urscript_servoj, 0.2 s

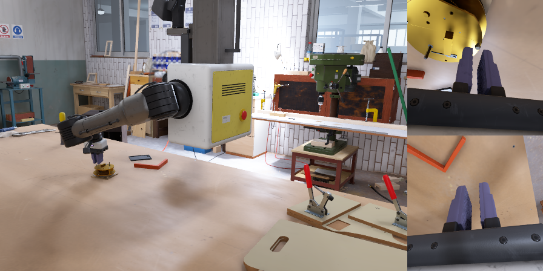R joints 73 58 -64 106 89 -105 66, 489 -331 261, -8 3 -100, -35 -94 0, 14. L joints 69 17 -82 70 73 -74 -18, 614 45 70, 6 -16 -98, 94 33 1, 11. Torso joints 315. Base. Camera -724 1059 557, 57 -79 -22, -81 -59 1
servoj([1.2694, 1.0141, -1.1112, 1.8448, 1.5502, -1.8384, 1.1535]) # right
rq_move(216) # right
servoj([1.2004, 0.2912, -1.4375, 1.2179, 1.2818, -1.3003, -0.3189]) # left
rq_move(225) # left
set_torso([0.315])
set_base([0.000, 0.000, 0.0000])

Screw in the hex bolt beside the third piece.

servoj([1.2069, 0.2777, -1.4478, 1.2037, 1.2761, -1.3188, -0.3147]) # left
rq_move(217) # left
